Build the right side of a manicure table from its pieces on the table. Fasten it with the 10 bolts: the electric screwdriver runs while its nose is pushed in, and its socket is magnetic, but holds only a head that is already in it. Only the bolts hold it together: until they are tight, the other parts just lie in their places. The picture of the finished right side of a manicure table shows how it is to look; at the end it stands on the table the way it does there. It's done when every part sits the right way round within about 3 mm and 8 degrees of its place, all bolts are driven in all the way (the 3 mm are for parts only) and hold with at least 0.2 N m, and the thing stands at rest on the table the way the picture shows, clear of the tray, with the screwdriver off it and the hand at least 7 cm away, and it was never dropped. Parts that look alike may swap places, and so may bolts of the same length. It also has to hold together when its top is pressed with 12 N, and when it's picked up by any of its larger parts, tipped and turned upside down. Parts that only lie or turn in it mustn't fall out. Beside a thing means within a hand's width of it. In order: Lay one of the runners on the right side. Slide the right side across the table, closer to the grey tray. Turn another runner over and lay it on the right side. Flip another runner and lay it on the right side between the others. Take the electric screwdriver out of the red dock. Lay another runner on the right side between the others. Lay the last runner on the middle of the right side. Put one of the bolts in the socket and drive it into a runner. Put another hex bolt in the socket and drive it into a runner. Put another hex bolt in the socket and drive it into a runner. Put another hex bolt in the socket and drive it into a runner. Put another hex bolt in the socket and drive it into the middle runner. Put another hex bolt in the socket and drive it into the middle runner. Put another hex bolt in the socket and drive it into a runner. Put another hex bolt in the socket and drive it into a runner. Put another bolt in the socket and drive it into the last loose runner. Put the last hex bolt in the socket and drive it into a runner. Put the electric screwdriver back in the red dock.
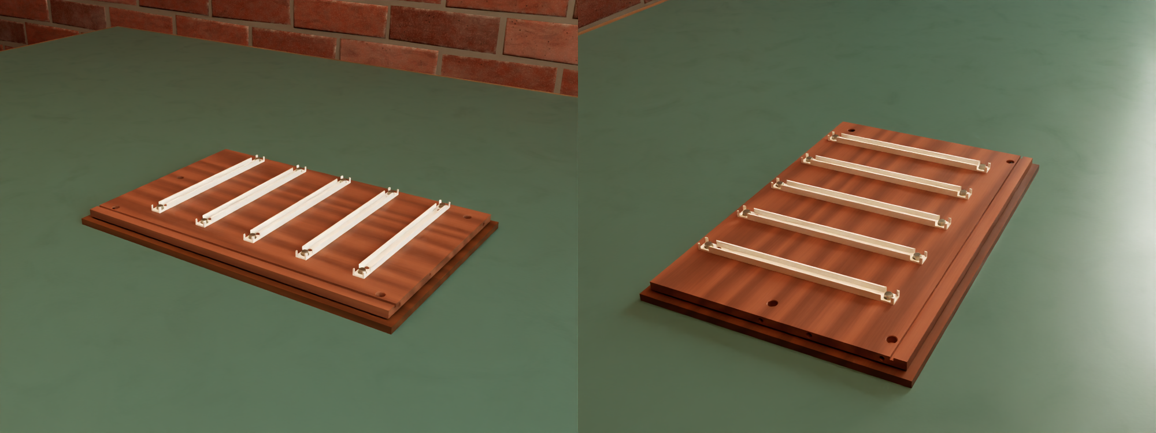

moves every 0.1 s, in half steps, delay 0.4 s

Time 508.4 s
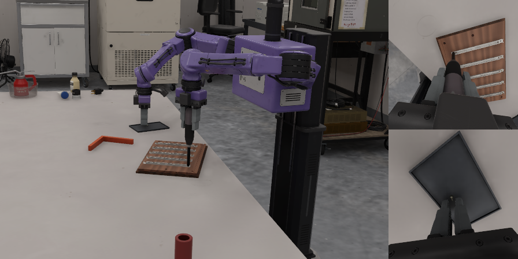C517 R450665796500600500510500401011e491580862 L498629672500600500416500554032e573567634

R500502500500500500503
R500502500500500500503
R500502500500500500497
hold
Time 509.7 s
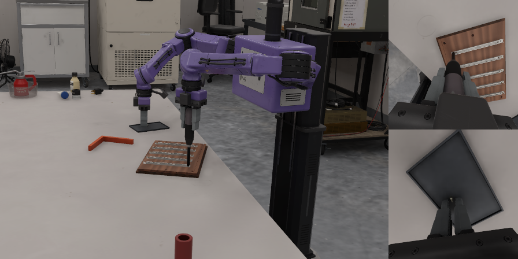C517 R450666796500600500510500401011e491580862 L498629672500600500416500554032e573567634

hold
R498502501500500500497
hold
hold
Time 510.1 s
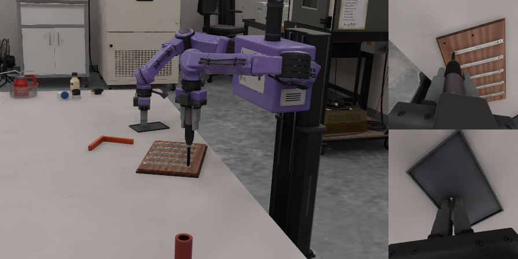C517 R450666796500600500510500401005e491580862 L498629672500600500416500554032e573567634

hold
hold
R497502499500502500509
hold
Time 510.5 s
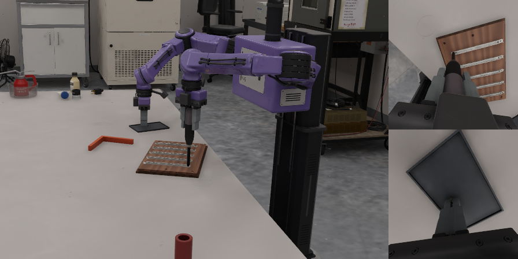C517 R450666796500600500510500401002e491580862 L498629672500600500416500554032e573567634

R499502498
hold
hold
hold
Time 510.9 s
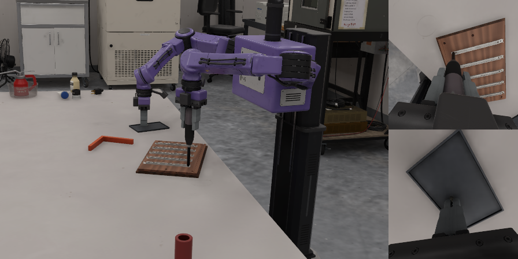C517 R450666796500600500510500400002e491580862 L498629672500600500416500554032e573567634

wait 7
R499500498
R499492498
R501478496
R502462493499502498500
R504456480494506495500
R514464458489514491500
R524476430483524486500e484496482
R534490399477534480500
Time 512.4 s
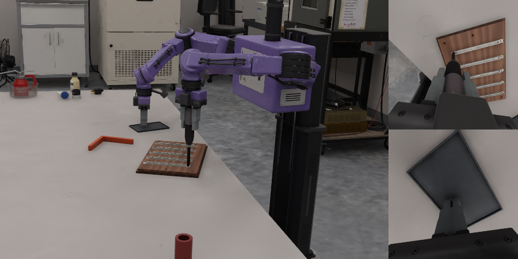C517 R450664796500600500510500400003e492579862 L498629672500600500416500554032e573567634

R540496379471542474500
R546498364468544470500
R550496359466546466500e468512451
R550496359470546463500
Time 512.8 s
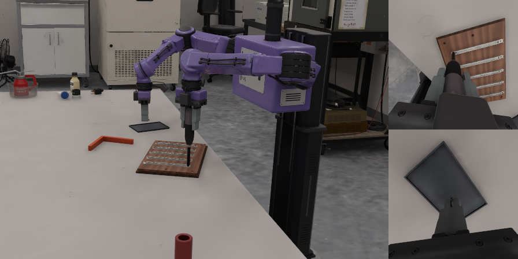C517 R453658788505600493500493400003e490578860 L498629672500600500416500554032e573566634

R549496361471546461500
R547492364472544458500e473524446
R548492366474542458500 Le501506497
R547492362476542455500e475538441
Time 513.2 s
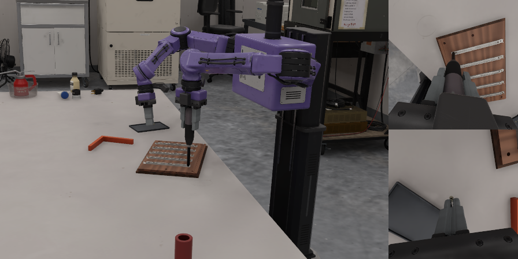C517 R461657766518595474473479406003e484579851 L498629672500600500416500554032e573567634

R546492358477540453500 Le501500497
R546498358478538450500
R542496361478536450500e484556429
R542500374481532452500
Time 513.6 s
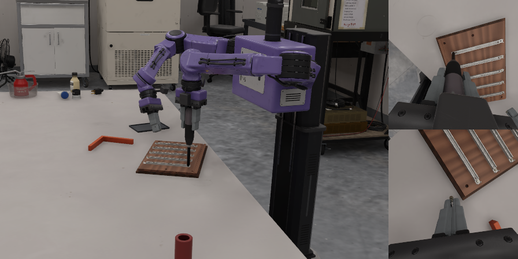C517 R469656743530584455445477420003e479582841 L498629672500600500416500554032e573567634

R537504392482526455500
R529514418487520464500
R518524444490514476500
R509526470
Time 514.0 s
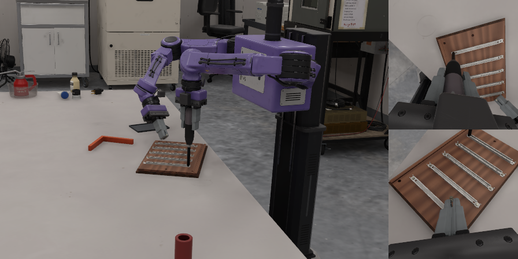C517 R477655720541567438424487436003e476591828 L498629672500600500416500554032e573568634

R504522486
hold
hold
hold
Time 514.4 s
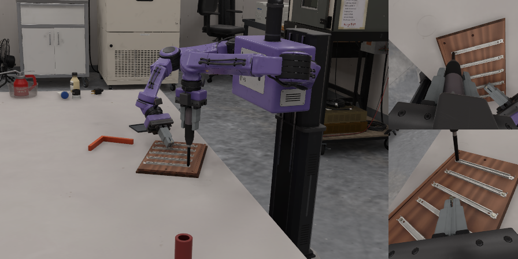C517 R482658706546554429416499445003e476599821 L498629672500600500416500554032e573568634

R498502501
hold
hold
hold
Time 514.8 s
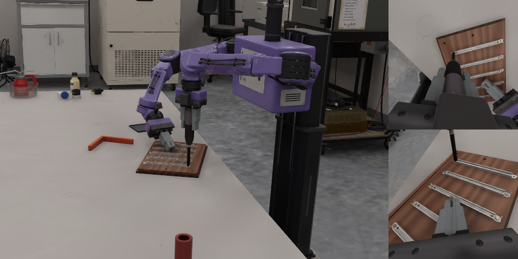C517 R483660706545553428416499446003e476600821 L498629672500600500416500554032e573568634

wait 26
L500506500502498499500
L500502500500496500500
L500496500500492500500
L502492499
L501488497
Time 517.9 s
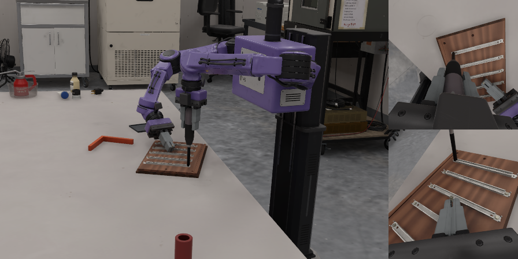C517 R483660706545553428416499446003e476600821 L498629672500600500416500554032e573568634

L501484497
L499474503
R503498501 L495462516
R501496504 L490456535500500500500
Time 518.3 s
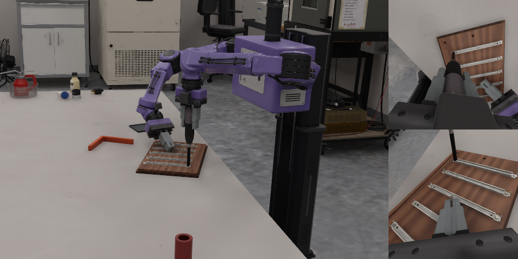C517 R482660706545553428416500446003e476600821 L498628671500600500414500551032e574568634

R499486509499500498500 L481454558
R495474518497500497500 L473454580
R492464540492500494500e509500548 L465454603500502500500
R489460564487500492500 L461450615
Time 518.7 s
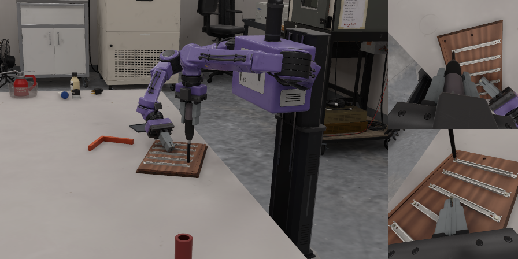C517 R483659706545553428416500446003e476600821 L498623673500600500414500551032e572565635

R481460592482500489500 L459450624
R476460610479498488500 L459450624
R472458620477498486500e540512607 L461452623501502502500
R472456620477498486500 L462454621
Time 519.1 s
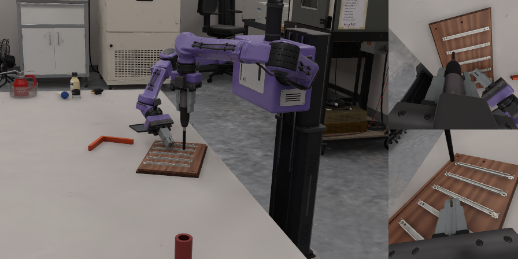C517 R481654711546550427415500447003e477599828 L492615688500600500414500552032e561559642

R477462608479498486500 L462454621
R481466588484498488500 L460454621501502502500
R489478558489498491500 L460456619
R494488533 L461458615
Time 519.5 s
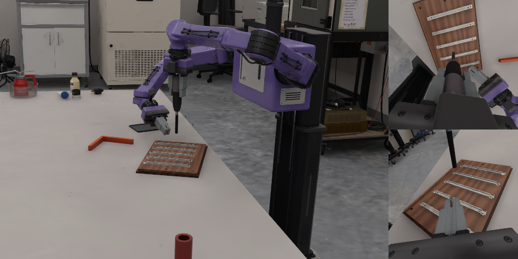C517 R477648730549537421415499447003e483600845 L485607709500600500415500552032e548554654

L465464601503502501500
R499498504498500501500 L471470582
L480480557
L487486531
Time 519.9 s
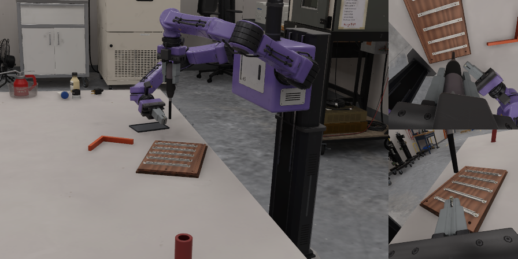C517 R474643742552528419416500446003e487599853 L478600729500600500415500553032e538550671

L494492514
hold
hold
hold
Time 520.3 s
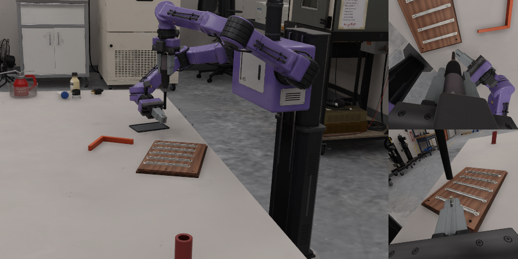C517 R474643743552527419416500446003e487599854 L474596741500600500416500554032e533549682

hold
R500500500
hold
hold
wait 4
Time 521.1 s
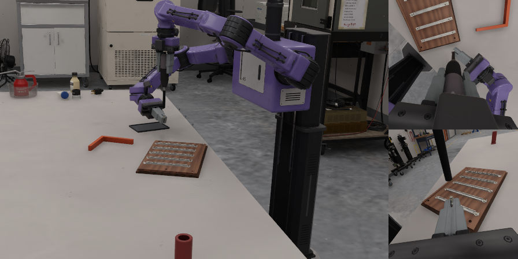C517 R474643742552527419416500446003e487599854 L473596741500600501416499554032e533549683

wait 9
L502502499
L503508501
L503518501
L503526503
L505530503
L505530503
L504526501
L503518501
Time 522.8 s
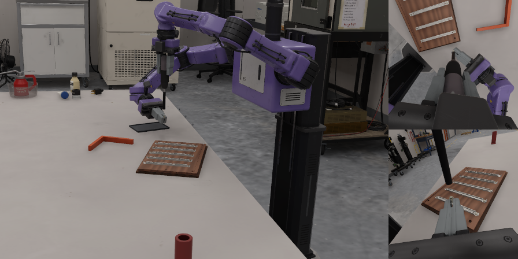C517 R474643742552527419416500446003e487599854 L474599742500600501416499554032e533550682

L500512500
L500508500
R502498499492500494500 L500506500
R502498499484500488500
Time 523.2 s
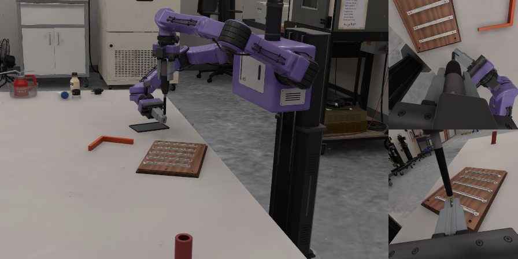C517 R474643742552527419416500446003e487599854 L474604742499600501416499554032e532553681

R503496497476500484500
R503498497472500484500e508540491
R505496494471500482500
R505496494471500482500
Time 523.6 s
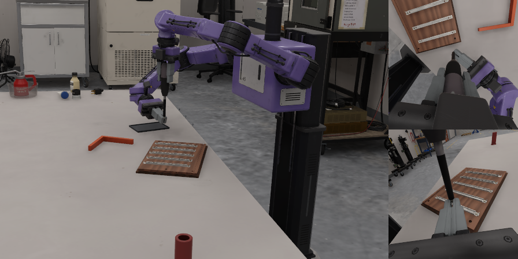C517 R474643742552523418416500446003e487601853 L474605742499600501416499554032e532553681

R505496494471500482500
R503498495472502484500
R501498497477502488500
R501498497487500493500
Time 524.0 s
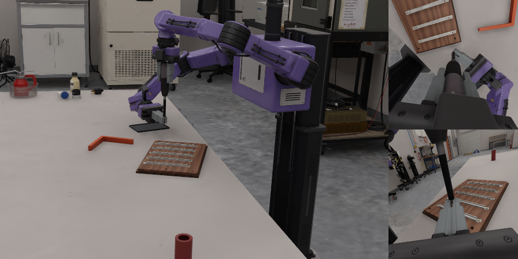C517 R474643742554504416416500446003e488607851 L474605742500600501416500554032e532553681

R500498500505500503500 L500504500
R501498502518500511500 L502508499
R501498504521500512500 L502510499
hold
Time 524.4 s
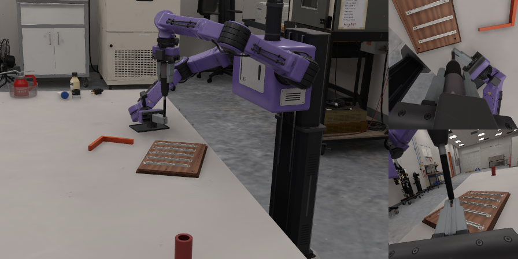C517 R474643741553489416415500447003e489612849 L474605742500600501416499554032e532553681

L502506499
hold
R500496500 L501504502
L501504504
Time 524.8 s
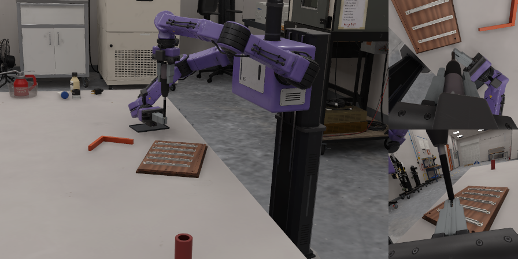C517 R475643742553500416416500447003e488608851 L474606742500600501415499553032e532554680

hold
L499504503
L498504501500502500500
L497502497
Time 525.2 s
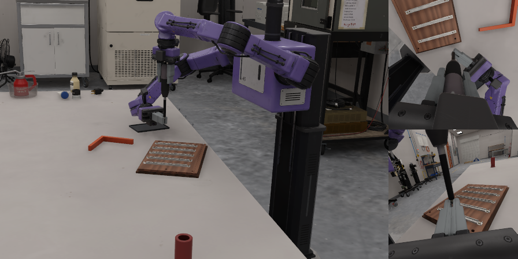C517 R474643742553501416415500447003e488608851 L474606742499600501415499553032e532554680

hold
hold
L501500497
L502494499
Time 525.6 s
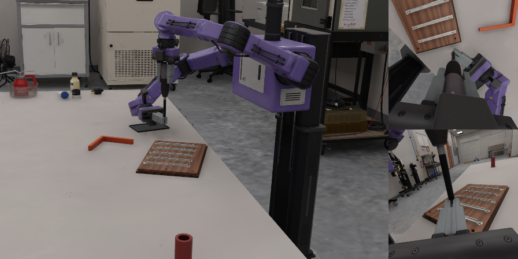C517 R474643742553501415415500447003e488608851 L474606742500600500416500554032e531554681

L503494501
L503496501
R500498500
hold
